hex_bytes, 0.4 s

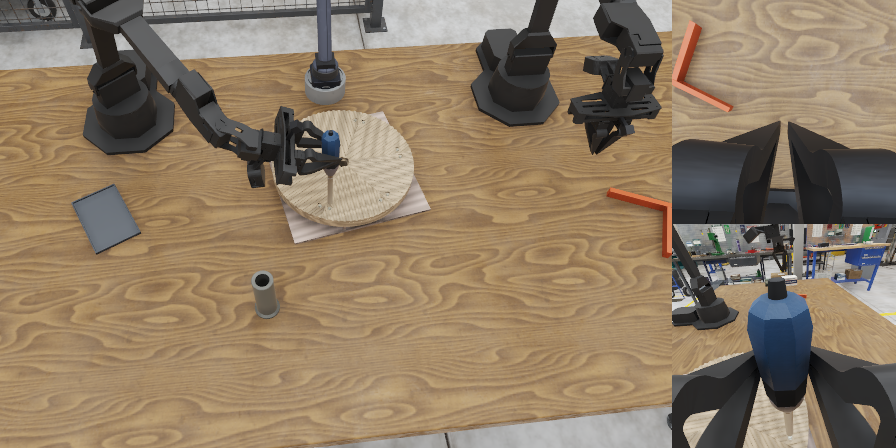R 12 769 652, 94 34 8, 8 0 -100, 31. L 505 787 692, 2 100 -10, -99 1 -10, 6. Camera 1744, 2 84 55, 100 -2 0

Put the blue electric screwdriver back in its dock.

8EB91C73A7BA81983BADB800800800800800800E78
